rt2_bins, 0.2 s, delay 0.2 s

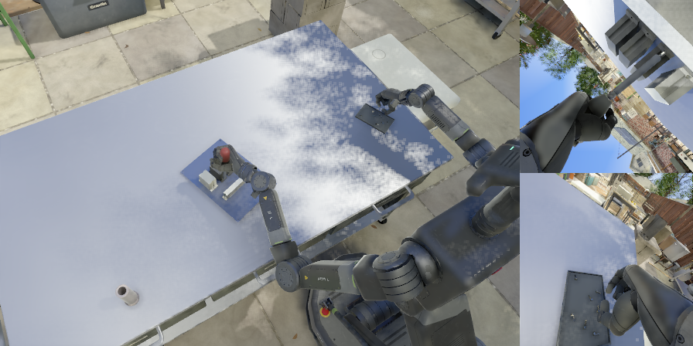R 621 -361 42, 5 8 -99, 99 -9 5, 5, tips 18 32 107, 18 62 108, 6 43 74, -10 40 66, -21 39 60. L 673 435 169, 50 87 -3, -86 50 10, 0, tips 35 -62 103, 20 -36 71, 5 -34 71, -9 -30 67, -21 -29 65. Base. Camera 28 654 1244, 41 -28 -87, -50 -86 4

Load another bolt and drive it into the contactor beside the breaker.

0 128 128 128 128 128 128 241 128 128 128 128 128 128 128 128 128 128 128 128 128 128 128 129 128 127 128 128 128 255 128 128 128 128 128 128 128 128 128 128 128 128 128 128 128 128 128 128
